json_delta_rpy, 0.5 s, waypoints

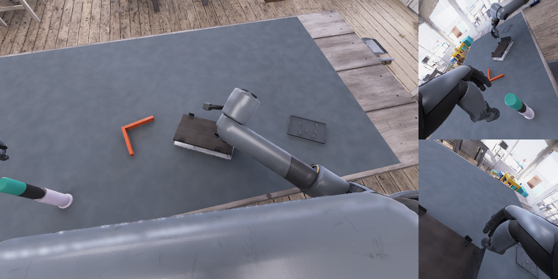R 494 -148 112, 0 0 -100, 92 -39 0, 10, tips 17 34 123, 25 60 124, 6 59 125, -13 40 66. L 325 475 280, 0 0 -100, -58 82 0, 55, tips 17 -11 123, 27 -82 125, 6 -83 124, -16 -83 121. Base. Camera 113 -8 689, 45 -6 -89, -12 -99 0

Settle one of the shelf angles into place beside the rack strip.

{"right": {"position": {"x": 5.0, "y": 28.7, "z": -25.7}, "rotation": {"roll": 0.1, "pitch": 0.3, "yaw": -7.2}, "thumb": {"thumb_x": 0.1, "thumb_y": 0.5, "thumb_z": 0.0}, "index": {"index_x": -0.1, "index_y": 0.3, "index_z": 0.8}, "middle": {"middle_x": 0.0, "middle_y": -0.6, "middle_z": 0.0}, "ring": {"ring_x": -0.2, "ring_y": 0.0, "ring_z": -0.7}}, "left": {"position": {"x": 0.2, "y": 0.0, "z": 0.1}, "rotation": {"roll": 0.0, "pitch": -0.1, "yaw": 0.0}, "thumb": {"thumb_x": -0.3, "thumb_y": 0.7, "thumb_z": 0.0}, "index": {"index_x": -0.2, "index_y": 0.1, "index_z": -0.1}, "middle": {"middle_x": 0.0, "middle_y": -0.1, "middle_z": 0.0}, "ring": {"ring_x": -0.3, "ring_y": 0.2, "ring_z": 0.0}}}
